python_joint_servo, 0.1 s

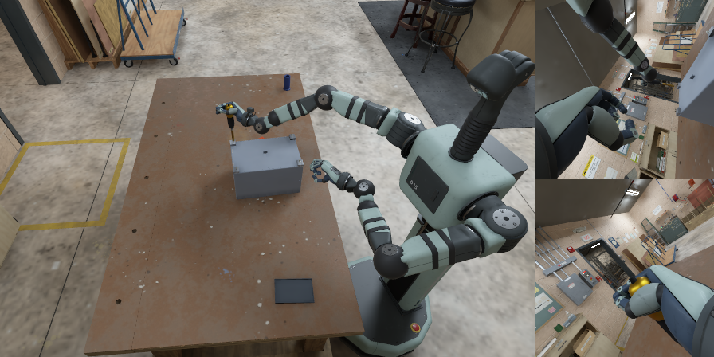R joints 107 52 11 55 -5 50 63, 627 -691 400, 98 -19 10, -19 -98 6, 0, tips 12 34 101, 18 37 103, 4 31 101, -10 38 102. L joints 79 -2 70 110 -36 55 -142, 393 -257 359, 67 -47 -57, -8 72 -69, 6, tips 14 -26 91, 15 -53 92, 5 -37 62, -9 -34 55. Torso joints 832. Base. Camera 817 465 1251, -22 -63 -75, -94 33 0
right.servo_j([1.876, 0.901, 0.185, 0.968, -0.088, 0.870, 1.102])
right.gripper.move(0.000)
right.move_thumb(0.012, 0.034, 0.101)
right.move_index(0.018, 0.037, 0.103)
right.move_middle(0.004, 0.031, 0.101)
right.move_ring(-0.010, 0.038, 0.102)
left.servo_j([1.387, -0.034, 1.217, 1.914, -0.625, 0.956, -2.486])
left.gripper.move(0.006)
left.move_thumb(0.014, -0.026, 0.091)
left.move_index(0.015, -0.053, 0.092)
left.move_middle(0.005, -0.037, 0.062)
left.move_ring(-0.009, -0.034, 0.055)
torso.move(0.832)
base.move(0.000, 0.000, 0.000)

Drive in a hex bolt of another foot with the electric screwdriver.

right.servo_j([1.998, 0.891, 0.188, 1.138, -0.035, 0.964, 1.044])
right.move_thumb(0.020, 0.053, 0.092)
right.move_index(0.014, 0.010, 0.082)
right.move_middle(0.005, 0.028, 0.098)
left.servo_j([1.387, -0.034, 1.216, 1.912, -0.624, 0.954, -2.485])
left.move_ring(-0.008, -0.034, 0.055)
